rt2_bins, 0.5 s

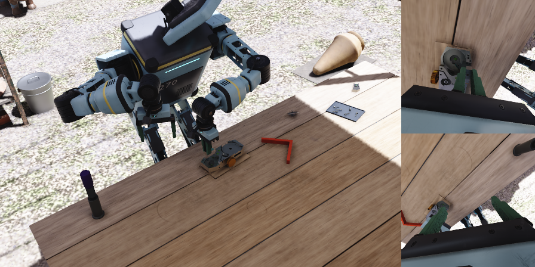R 465 -299 268, 0 1 -100, -51 -86 0, 104. L 444 -86 70, 0 0 -100, -100 -4 0, 13. Base. Camera 1667 -842 1288, -67 40 -62, 57 82 -8

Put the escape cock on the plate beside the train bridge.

0 128 128 128 128 128 128 15 128 128 119 126 129 128 255 128 128 128
